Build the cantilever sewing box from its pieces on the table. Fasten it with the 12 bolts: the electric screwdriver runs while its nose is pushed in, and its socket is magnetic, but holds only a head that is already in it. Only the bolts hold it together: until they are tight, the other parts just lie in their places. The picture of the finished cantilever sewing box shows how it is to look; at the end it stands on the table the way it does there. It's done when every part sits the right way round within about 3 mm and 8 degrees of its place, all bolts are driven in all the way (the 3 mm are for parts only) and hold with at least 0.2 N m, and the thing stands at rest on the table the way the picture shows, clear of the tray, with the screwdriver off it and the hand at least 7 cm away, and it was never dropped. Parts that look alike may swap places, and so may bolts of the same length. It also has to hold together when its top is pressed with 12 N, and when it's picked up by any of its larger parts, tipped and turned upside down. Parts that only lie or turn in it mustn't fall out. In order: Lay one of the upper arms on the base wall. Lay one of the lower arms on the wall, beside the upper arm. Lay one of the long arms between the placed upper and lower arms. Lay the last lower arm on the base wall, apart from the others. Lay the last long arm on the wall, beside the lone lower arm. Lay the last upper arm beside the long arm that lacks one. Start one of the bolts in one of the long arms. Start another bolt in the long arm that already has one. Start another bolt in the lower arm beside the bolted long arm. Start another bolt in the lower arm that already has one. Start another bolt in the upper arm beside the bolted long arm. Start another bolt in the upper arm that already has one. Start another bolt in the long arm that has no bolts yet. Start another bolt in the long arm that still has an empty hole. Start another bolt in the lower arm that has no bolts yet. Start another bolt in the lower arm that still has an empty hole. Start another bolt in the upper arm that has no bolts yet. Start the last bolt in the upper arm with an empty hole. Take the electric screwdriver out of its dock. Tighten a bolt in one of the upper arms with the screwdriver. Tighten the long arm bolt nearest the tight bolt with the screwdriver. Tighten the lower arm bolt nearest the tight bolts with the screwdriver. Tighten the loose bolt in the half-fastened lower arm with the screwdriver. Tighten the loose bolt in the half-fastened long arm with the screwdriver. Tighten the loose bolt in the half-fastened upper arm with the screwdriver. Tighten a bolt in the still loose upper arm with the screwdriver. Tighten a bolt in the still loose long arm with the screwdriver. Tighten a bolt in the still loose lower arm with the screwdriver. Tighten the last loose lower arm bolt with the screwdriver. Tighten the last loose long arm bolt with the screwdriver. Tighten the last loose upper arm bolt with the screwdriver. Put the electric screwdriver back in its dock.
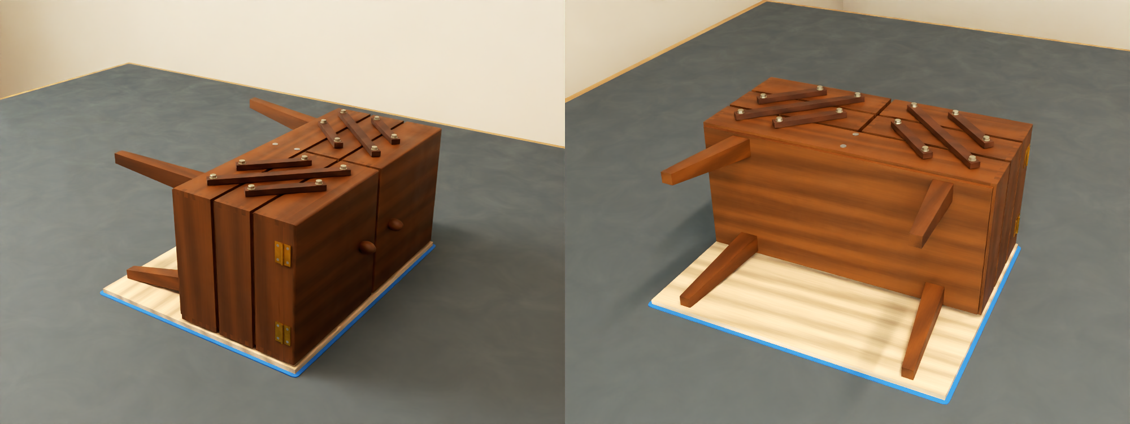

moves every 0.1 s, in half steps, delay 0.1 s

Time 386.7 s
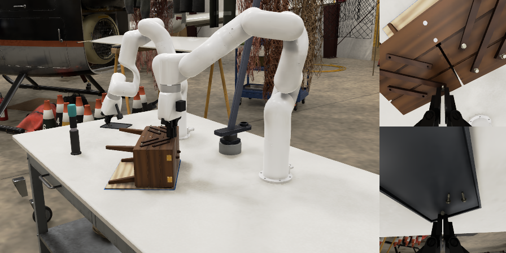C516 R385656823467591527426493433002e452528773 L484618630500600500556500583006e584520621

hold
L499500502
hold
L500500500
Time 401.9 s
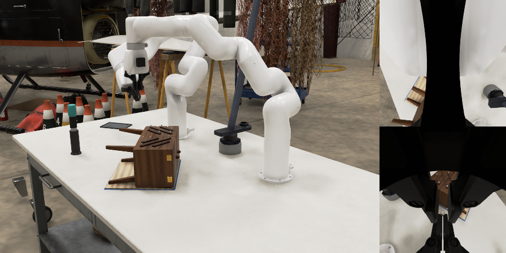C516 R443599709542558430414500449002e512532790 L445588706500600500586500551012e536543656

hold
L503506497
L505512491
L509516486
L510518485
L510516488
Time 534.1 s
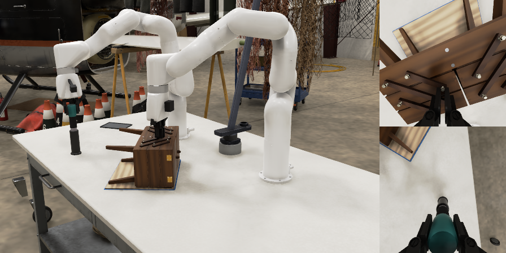C516 R372613703512597479412501452037e462524750 L473618631500600500543500590006e573521625

L500500500
L499500502500500500500
L500502500
L501502498
hold
L500502500
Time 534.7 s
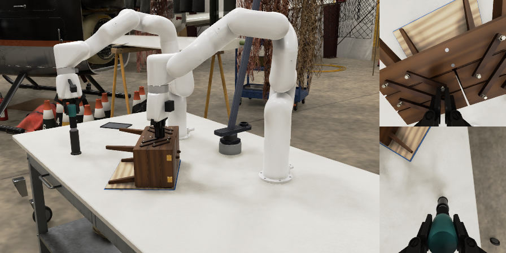C516 R372613703512597479412501452037e462524750 L473618631500600500543500590006e573520625

hold
hold
L498504499
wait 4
L498504499499504502500
L497504497499524502500
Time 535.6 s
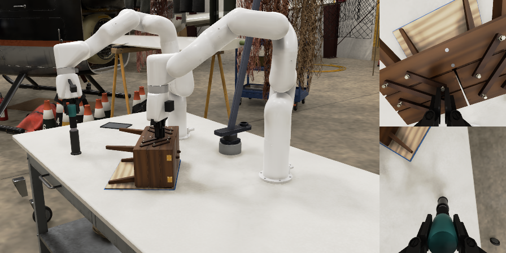C516 R372613703512597479412501452037e462524750 L473618631500600500543500590006e573521625

L497504495500550500500
L494504492500578500500
L491506492499598502500
L489504494499610502500
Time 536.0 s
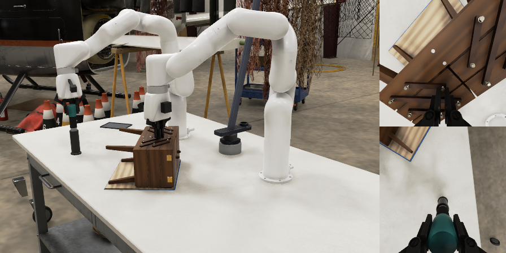C516 R372613703512597479412501452037e462524750 L472618630500600501577500564006e572521625

L488504496499616502500
L487504500499614502500
L489504501499614502500
L488504506499616502500
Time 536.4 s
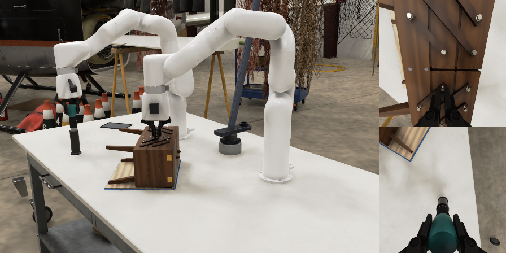C516 R372613703512597479412501452037e462524750 L469618629500600500599500487006e570521626

L489504507500618500500
L491504508500616500500
L492506509500614500500
L496506512500616500500
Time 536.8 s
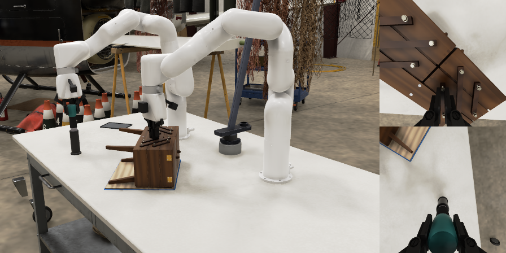C516 R372613703512597479412501452037e462524750 L467618631500600500557500418006e568521626

L498506512502616501500
L501506511502616501500
L504506511500616500500
L507506511500616500500
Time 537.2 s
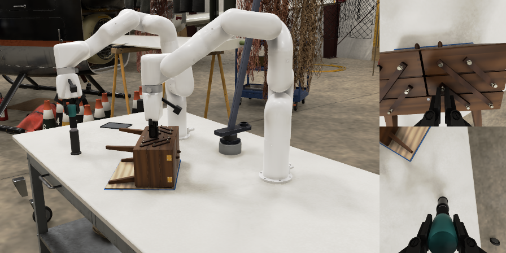C516 R372613703512597479412501452037e462524750 L467618633499600500477500403006e567521627

L508506509501616498500
L511506506501616498500
L512506504501616498500
L513506503501614498500
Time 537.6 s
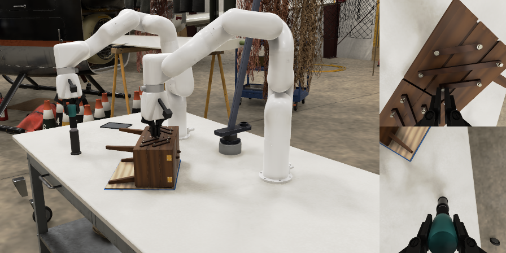C516 R372613703512597479412501452037e462524750 L468619635499600500412499453006e569521627

L513506500498616499500
L513506497498614499500
L512506494501608498500
L507502495501578498500
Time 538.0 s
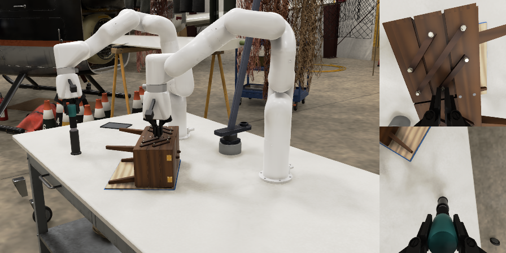C516 R372613703512597479412501452037e462524750 L471619635499600500406499533006e571521626

L503500497498542499500
L498498499498516499500
L498496499
hold
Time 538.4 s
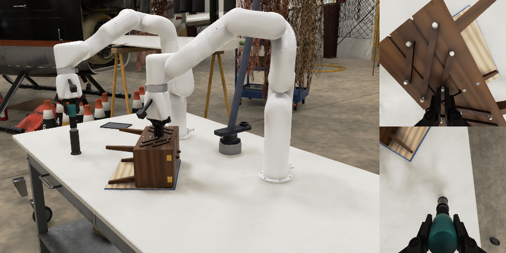C516 R372613703512597479412501452037e462524750 L472619635500600500418500558006e571521626

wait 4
L498498499
L498500499
L501502498499512502500
L504504495499536502500
L505504494500552500500
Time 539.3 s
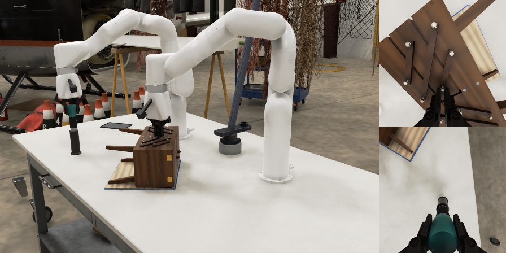C516 R372613703512597479412501452037e462524750 L472619635500600500420500560006e571521626

L505504494500556500500
L504502493500558500500
L502502494498558499500
L501500496498544499514
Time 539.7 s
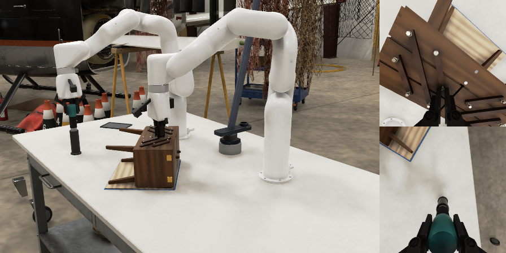C516 R372613703512597479412501452037e462524750 L473619634500600501450499586006e573521626

L500500497499522502506
hold
hold
L502502501
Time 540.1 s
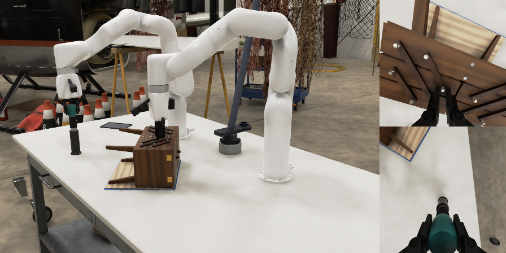C516 R372613703512597479412501452037e462524750 L473618633499600501468499595012e573520626

hold
hold
hold
hold
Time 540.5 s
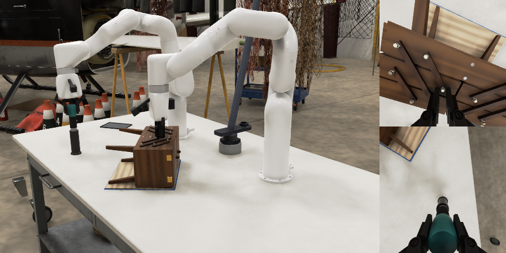C516 R372613703512597479412501452037e462524750 L473619633499600500468500595012e573520626

hold
hold
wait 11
R500498500 L500496500
R499488502 L501484498500498500500
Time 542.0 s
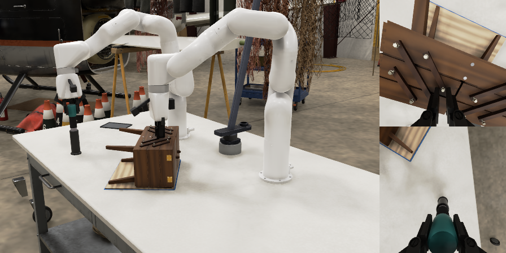C516 R372613703512597479412501452037e462524750 L473619633500600500468500595012e573520626

R499478502 L502472494500492500500
R499466502 L510470485500474500500
R497456500 L517480475498454499500
R497440500 L521486471500442500500
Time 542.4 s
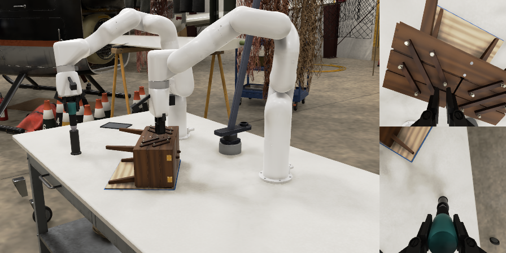C516 R372610703512597479412501452037e462524750 L474614632499600500460500592012e575520625

R497426500 L523492472501438498500
R497412500 L522492469500436500500
R498406499 L524494468500436500500
R501404498 L524492468500436500500
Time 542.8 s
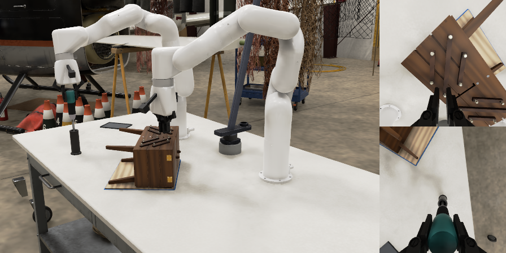C516 R372595703512597479412501452037e464523752 L478612626500600500424500565012e581520624

R508410496 L524492468501436498500
R522412489 L524494468500436497500
R542424477 L521492468500436500500
R567446462 L524492468500436500500
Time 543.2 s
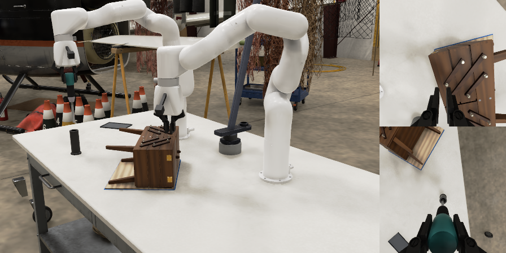C516 R374576703512597479412500453037e466523752 L483610619500600500403500524012e586520624

R584468455 L524490468500436500500
R596486449 L524490468498434499500
R597492450 L524492468498436499500
R600496450 L521492468500436500500
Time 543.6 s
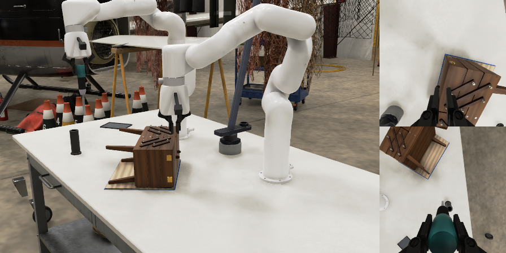C516 R390568694512597479412500453037e476521756 L488608612500600500403500476012e591521624

R600496450 L519492467500434500500
R596496452 L521490471500436500500
R600496450 L524490468500436500500
R599496452 L522492469500436500500
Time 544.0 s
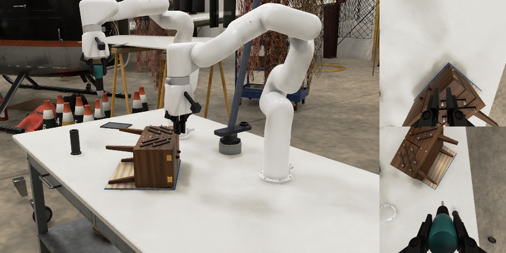C516 R411568683512597479412501453037e487520761 L493607605499600500425500434012e595521626

R599496452 L522492469500434500500
R596498452 L522492469500436500500e513504506
R596500455 L524492468500436500500
R600498450 L525492466500434500500
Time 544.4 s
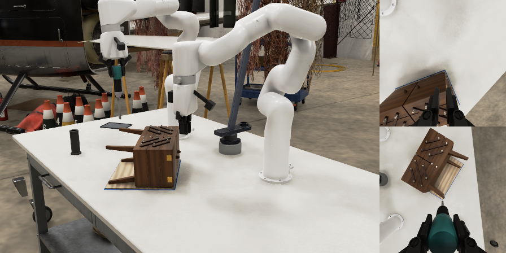C516 R431568673512597479412500453037e494521765 L497605599499600500463500407012e598522628

R594496451 L522494469500436497500
R585496456 L522492469500438497500
R578498461 L524492468500436500500
R563502467 L525490466499434502500
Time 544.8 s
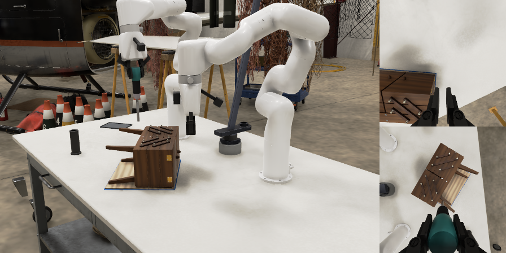C516 R451568663512597479412501453037e498522767 L502604592500600500510500400012e600523631

R542506477 L525492469500436500500
R520512491 L524490468500436500500
R508512499 L525490466500436500500
L524492468500436500500
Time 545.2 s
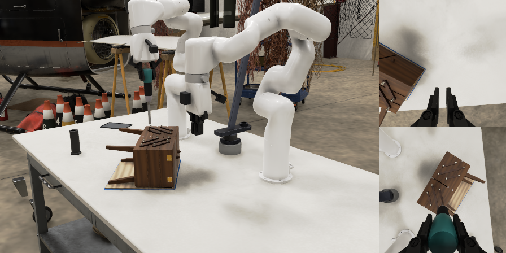C516 R461570658512597479412501452037e498522767 L507601585499600500555501416012e601523635

R500498500 L522492469500436500500
L522492469500436497500
L522490469498438499500
L521492468500436500500
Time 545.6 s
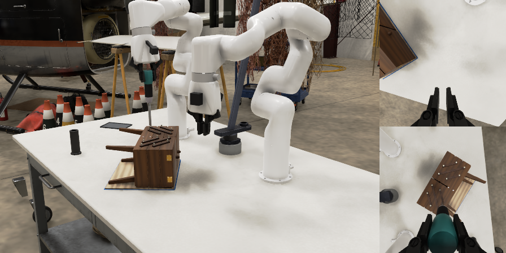C516 R461570658512597479412500452037e499522767 L512600578499600500587501451012e600524638

L522492466500434500500
L524490468501434498500
L524488468500436500500
L522490466500436500500
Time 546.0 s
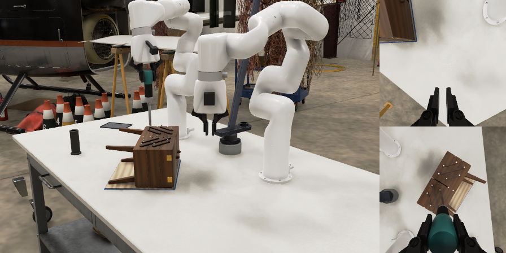C516 R461570658512597479412501452037e499522767 L517598571499600500600501497012e598524640

L522492466498436499500
L522494469498436499500
L522494469500438500500
L521494471500444500500
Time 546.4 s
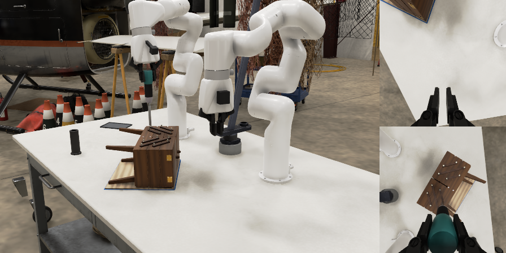C516 R461570658512597479412501452037e499522767 L522596564500600499590501543012e596523642

L517492475500450500500
L514494483500462500500
L510496488500472500500
L506498492500482500500
